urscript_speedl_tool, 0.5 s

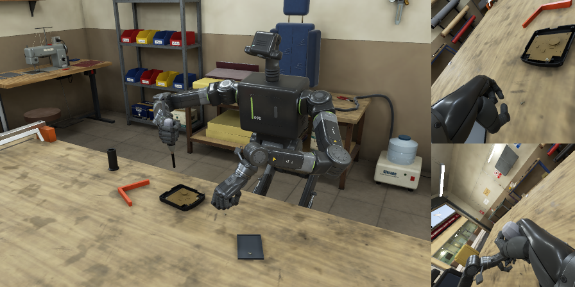R -128 466 1225, 82 0 -57, -57 0 -82, 0, tips 36 65 102, 20 37 69, 5 35 69, -9 30 66, -21 29 64. L 27 689 1053, 2 100 1, 93 -3 37, 3, tips 17 -34 107, 18 -60 107, 6 -43 74, -10 -40 66, -22 -40 59. Base. Camera 734, -1 39 92, 100 2 0

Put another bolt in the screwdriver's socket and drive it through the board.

speedl(in_tool([0.000, 0.000, -0.002, 0.00, 0.00, 0.00]), a=5) # right
rq_move(255) # right
set_thumb([0.000, 0.000, 0.000]) # right
set_index([0.000, 0.000, 0.000]) # right
set_middle([0.000, 0.000, 0.000]) # right
set_ring([0.000, 0.000, 0.000]) # right
set_little([0.000, 0.000, 0.000]) # right
speedl(in_tool([0.001, 0.000, 0.001, 0.00, 0.00, 0.00]), a=5) # left
rq_move(247) # left
set_thumb([0.000, 0.000, 0.000]) # left
set_index([0.000, 0.000, 0.000]) # left
set_middle([0.000, 0.000, 0.000]) # left
set_ring([0.000, 0.000, 0.000]) # left
set_little([0.000, 0.000, 0.000]) # left
set_base([0.000, 0.000, 0.000])
